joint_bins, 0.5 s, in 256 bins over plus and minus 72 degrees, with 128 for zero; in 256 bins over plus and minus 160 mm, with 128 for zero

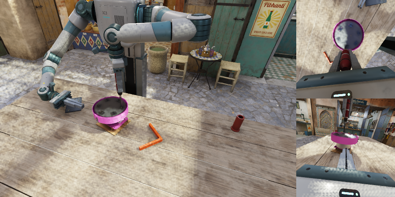R joints 29 36 -54 83 -43 54 -100, 539 -36 83, -1 99 -10, 100 1 -1, 3. L joints 96 47 -97 121 -88 85 18, 514 219 254, -2 0 -100, -82 -57 2, 30. Torso joints 758. Base. Camera 1125 578 698, -76 -26 -59, -33 94 2

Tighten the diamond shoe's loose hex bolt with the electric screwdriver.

128 128 128 128 128 128 128 12 128 128 127 128 128 127 128 39 128 128 128 128
